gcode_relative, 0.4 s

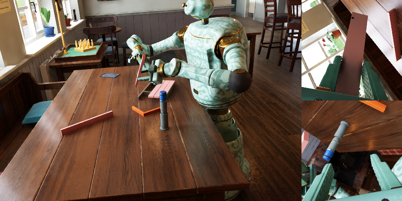R 425 -91 241, -9 77 -63, -68 -51 -53, 62. L 516 110 278, 60 -75 -28, 40 58 -71, 34. Base. Camera 862 1346 683, -27 -88 -39, -94 32 -6

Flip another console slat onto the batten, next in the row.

T2 G91 G1 X-21.3 Y-47.9 Z-20.1 A12.6 B-21.5 C-8.5 S1.4
